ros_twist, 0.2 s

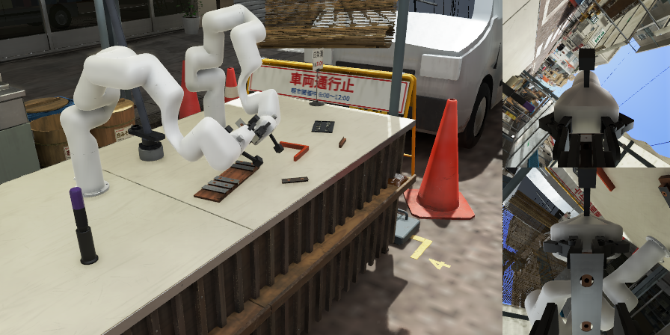R 522 -12 213, -42 90 -8, -61 -35 -71, 45. L 517 58 182, 43 -90 8, 62 36 70, 8. Camera 1492 -1143 757, -58 70 -41, 78 63 -3

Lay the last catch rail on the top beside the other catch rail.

right_twist: {linear: {x: -0.018, y: 0.043, z: -0.005}, angular: {x: 0.00, y: 0.04, z: 0.00}}
right_gripper: {position: 0.045}
left_twist: {linear: {x: 0.000, y: 0.000, z: 0.000}, angular: {x: 0.00, y: 0.00, z: 0.00}}
left_gripper: {position: 0.000}
